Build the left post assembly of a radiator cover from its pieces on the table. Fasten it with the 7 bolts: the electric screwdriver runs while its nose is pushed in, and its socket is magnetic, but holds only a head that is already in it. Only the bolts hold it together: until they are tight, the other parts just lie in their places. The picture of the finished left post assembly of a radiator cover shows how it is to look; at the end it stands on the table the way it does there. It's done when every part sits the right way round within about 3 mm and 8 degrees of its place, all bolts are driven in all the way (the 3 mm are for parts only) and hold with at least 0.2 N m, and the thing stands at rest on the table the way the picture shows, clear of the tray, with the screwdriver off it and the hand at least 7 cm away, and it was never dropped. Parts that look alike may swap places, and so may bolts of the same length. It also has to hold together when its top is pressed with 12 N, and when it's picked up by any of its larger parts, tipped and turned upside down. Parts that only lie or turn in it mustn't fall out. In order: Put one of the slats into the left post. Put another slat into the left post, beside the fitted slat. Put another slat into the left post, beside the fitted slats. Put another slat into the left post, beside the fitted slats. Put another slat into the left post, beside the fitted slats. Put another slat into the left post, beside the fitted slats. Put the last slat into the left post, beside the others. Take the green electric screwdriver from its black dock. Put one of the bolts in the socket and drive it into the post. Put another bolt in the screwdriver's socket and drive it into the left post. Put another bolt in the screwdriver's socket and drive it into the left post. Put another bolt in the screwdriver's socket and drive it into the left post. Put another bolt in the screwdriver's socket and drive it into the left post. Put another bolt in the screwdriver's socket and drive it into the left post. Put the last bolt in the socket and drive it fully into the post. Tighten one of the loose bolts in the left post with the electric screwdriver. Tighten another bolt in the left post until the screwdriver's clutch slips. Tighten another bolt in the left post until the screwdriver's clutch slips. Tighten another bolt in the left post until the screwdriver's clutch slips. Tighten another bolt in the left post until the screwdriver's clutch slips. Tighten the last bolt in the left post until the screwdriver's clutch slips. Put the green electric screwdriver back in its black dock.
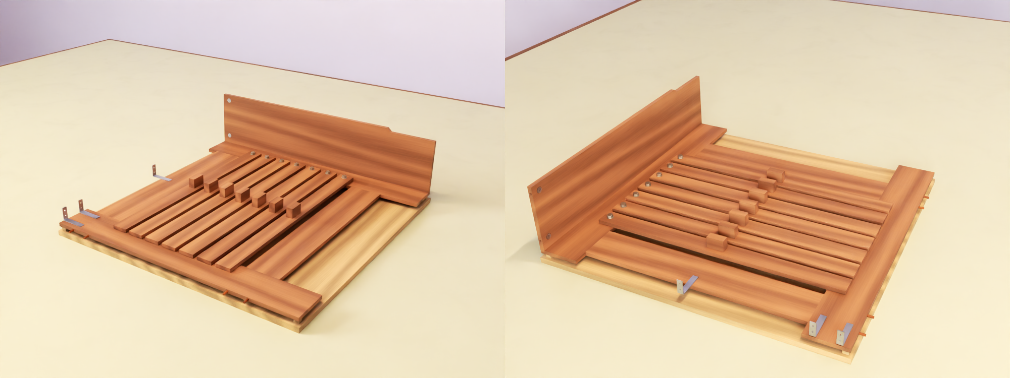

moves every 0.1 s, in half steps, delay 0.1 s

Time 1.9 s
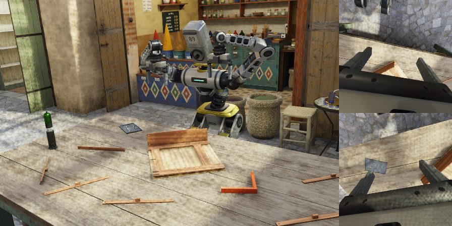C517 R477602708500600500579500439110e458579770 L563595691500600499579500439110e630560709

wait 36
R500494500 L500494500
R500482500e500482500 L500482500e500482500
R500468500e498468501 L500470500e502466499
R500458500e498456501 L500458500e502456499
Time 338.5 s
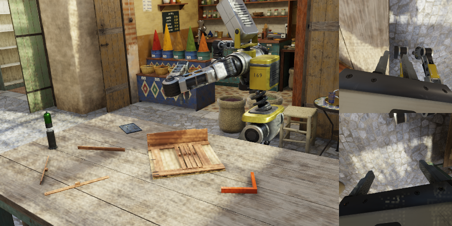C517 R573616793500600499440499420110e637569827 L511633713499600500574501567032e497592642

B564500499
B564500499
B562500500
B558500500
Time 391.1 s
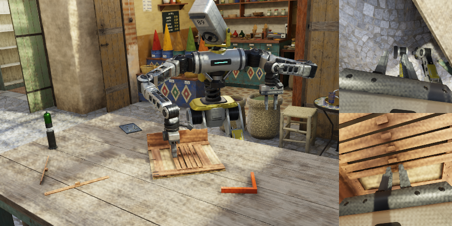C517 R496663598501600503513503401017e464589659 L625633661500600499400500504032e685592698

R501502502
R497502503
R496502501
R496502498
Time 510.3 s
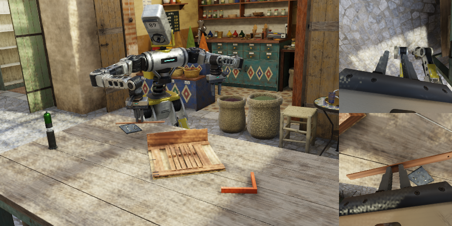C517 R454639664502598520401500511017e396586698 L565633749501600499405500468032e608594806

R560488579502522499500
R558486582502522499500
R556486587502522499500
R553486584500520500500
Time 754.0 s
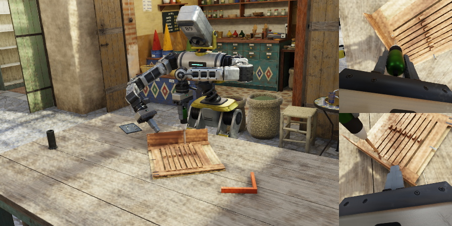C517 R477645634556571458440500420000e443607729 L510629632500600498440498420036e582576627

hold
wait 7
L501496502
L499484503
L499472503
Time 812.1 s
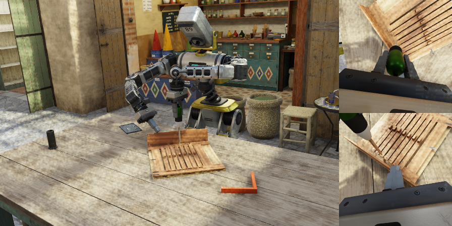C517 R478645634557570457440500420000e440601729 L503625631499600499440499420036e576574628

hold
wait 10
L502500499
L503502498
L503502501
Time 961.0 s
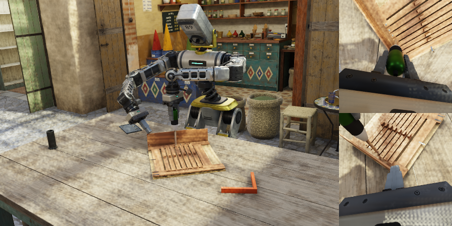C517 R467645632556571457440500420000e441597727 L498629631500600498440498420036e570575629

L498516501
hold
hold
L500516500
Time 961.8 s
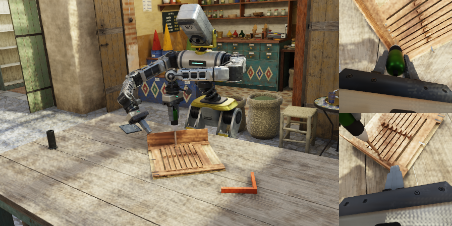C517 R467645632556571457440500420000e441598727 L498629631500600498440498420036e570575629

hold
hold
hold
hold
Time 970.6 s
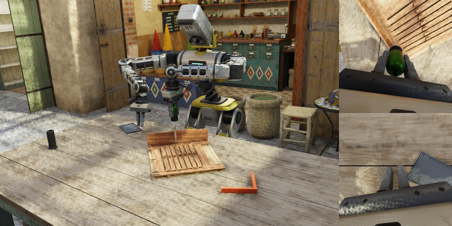C517 R448657691490598482412500548013e426583765 L498624631499600499440499420036e571574629

R490520573517550486500
R491514556514538489506
R494510539509528492500
R496508527506518494500
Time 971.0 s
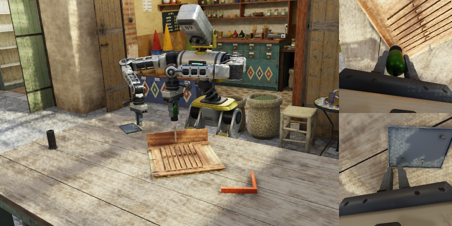C517 R446661708497600497437500577015e426584774 L498624631499600499440499420036e571574629

R497504514502508496497
hold
hold
R500500500500500500500
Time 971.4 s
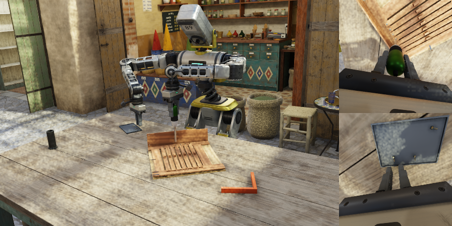C517 R445663711500600500444500583016e427584777 L498624631499600499440499420036e571574629

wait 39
R500500500500500500503
R494506494
R485514491500500500494
R485516491
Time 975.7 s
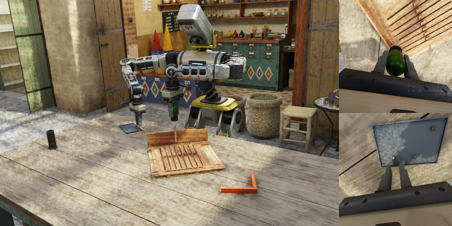C517 R445663711500600500444500583019e427584777 L498624631499600499440499420036e571574629

R486516493
R490516495
R496516498
R500510500
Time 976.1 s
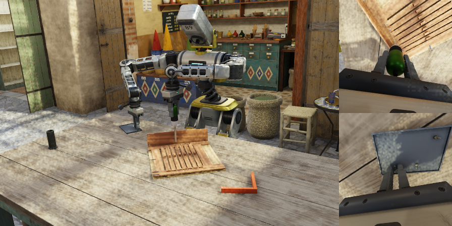C517 R441667709500600500444500583013e426586775 L498624631499600499440499420036e571574629

hold
hold
R500502500500500500487
hold
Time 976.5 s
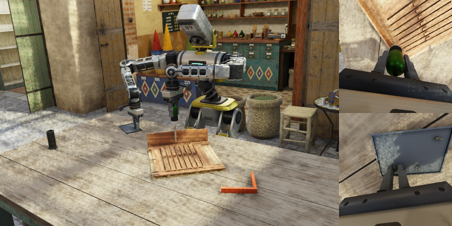C517 R441668709500600500444500583009e426586775 L498624631499600499440499420036e571574629

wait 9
R497500499
R491498497
R488498496
R492500495
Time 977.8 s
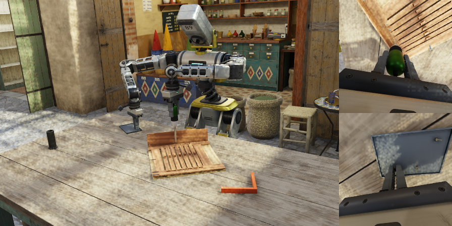C517 R440668709500600500444500583006e426586775 L498624631499600499440499420036e571574629

hold
hold
hold
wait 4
R500496500500500500514
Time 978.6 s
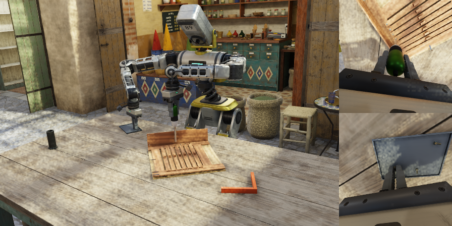C517 R439668708500600500444500583006e426586774 L498624631499600499440499420036e571574629

R504486502500500500506
R508478505500500500510e499486506
R514480510
R518488512
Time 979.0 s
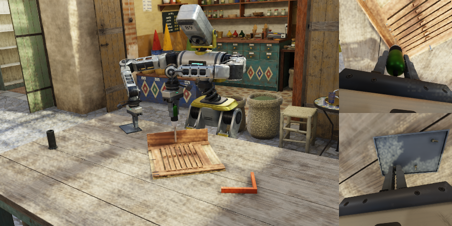C517 R441664709500600500444500583006e426585775 L498624631499600499440499420036e571574629

R511494510
hold
hold
hold
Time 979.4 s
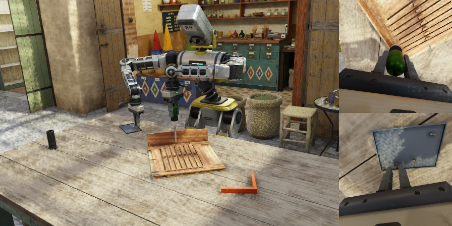C517 R442663711500600500444500583016e426584777 L498624631499600499440499420036e571574629

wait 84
R504500502500510500500
R509500503500532500500
R513498506500550500500
R513498506500556500500
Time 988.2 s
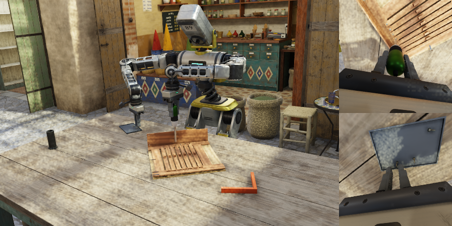C517 R444663711500600500453500588016e426584777 L498624631499600499440499420036e571574629

R512498504500548500500
R508500505500526500500
hold
R500500500
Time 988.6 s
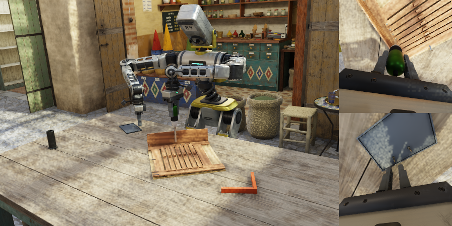C517 R446663712500600500484500599016e427585778 L498624631499600499440499420036e571574629

hold
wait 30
R500500500500500500503
R493504500500502500500
R482508498500504500494
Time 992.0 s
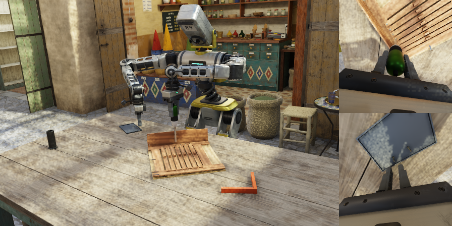C517 R446663712500600500484500599019e427585778 L498624631499600499440499420036e571574629

R475512497500506500500
R475514497500506500500
R482516498500506500500
R492516498
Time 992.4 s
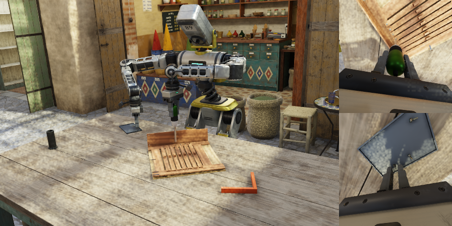C517 R441665711500600500488500599013e427586778 L498624631499600499440499420036e571574629

R499512498
hold
hold
R500502500500500500487
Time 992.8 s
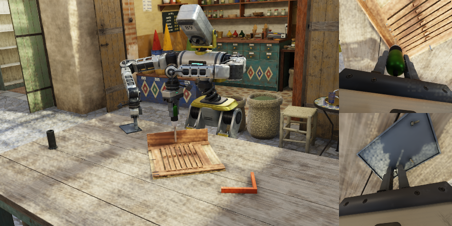C517 R440668711500600500490500599013e427587777 L498624631499600499440499420036e571574629

hold
R501502502
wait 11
R498496501
R496488500
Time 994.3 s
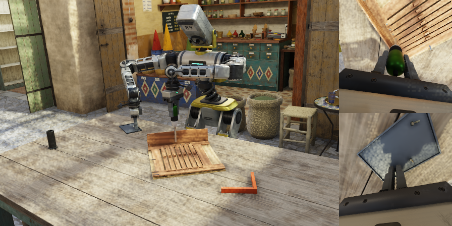C517 R440668711500600500490500599006e427587777 L498624631499600499440499420036e571574629

R488488496e499488498
R483492492
R483500492
R488506496
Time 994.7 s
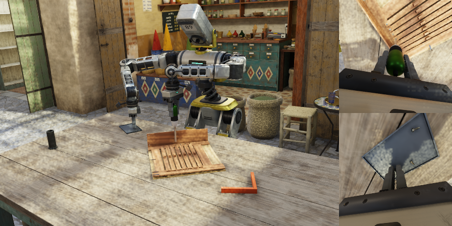C517 R437666710500600500490500599006e427585777 L498624631499600499440499420036e571573629

R496508498
R499508498
R500506500
hold
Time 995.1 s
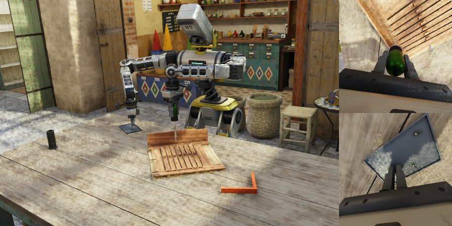C517 R436667709500600500490500599006e427586776 L498624631499600499440499420036e571573629

hold
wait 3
R500500500500500500515
R500500500500500500505
hold
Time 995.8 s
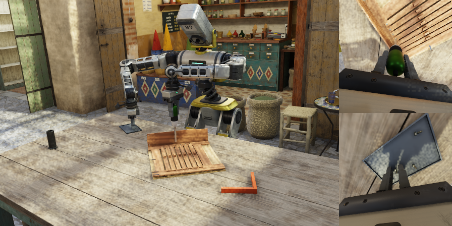C517 R436668709500600500490500599020e427586776 L498624631499600499440499420036e571573629

hold
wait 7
R501498502500500500505
R508486502
R518474502
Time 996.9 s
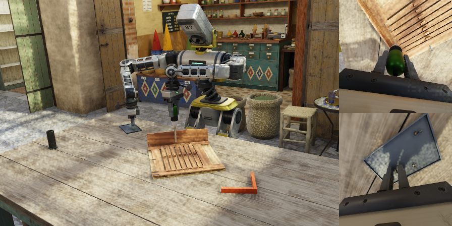C517 R437666710500600500490500599016e427585776 L498624631499600499440499420036e571573629

R525476503
R524486501
R514494500
R507498500
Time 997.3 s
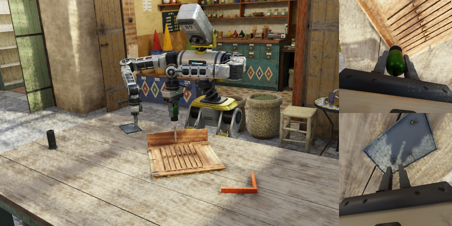C517 R441663710500600500490500599016e427584777 L498624631499600499440499420036e571573629

hold
R500500500
hold
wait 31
R497504499500500500495
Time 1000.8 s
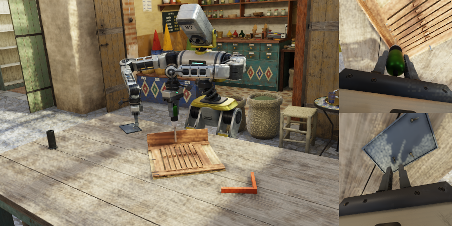C517 R442663710500600500490500599016e427584776 L498624631499600499440499420036e571573629

R491510501
R487516501
R489516502
R494516499
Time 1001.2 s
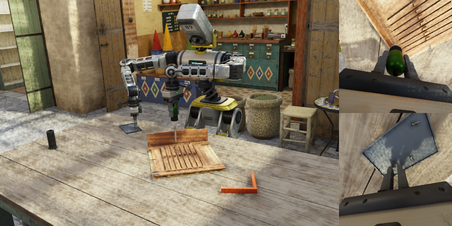C517 R440665710500600500490500599011e427585776 L498624631499600499440499420036e571573629

R499514498
R502510499498500501503
hold
R501502502500500500496
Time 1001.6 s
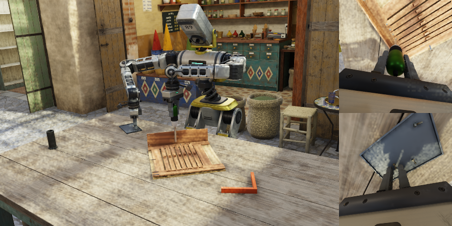C517 R439668710500600499490500599014e427586776 L498624631499600499440499420036e571573629

hold
R500502500500500500490
hold
hold
